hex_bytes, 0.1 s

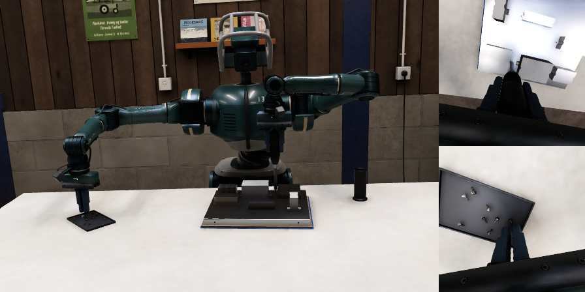R -465 490 1390, 1 100 0, -96 1 27, 6. L 165 332 1439, -1 100 0, -99 -1 13, 33. Base. Camera 1279, -1 21 98, 100 5 0

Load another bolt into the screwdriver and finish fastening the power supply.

8057FF8268057F185DED57FF7F8819800800800DCB800800800
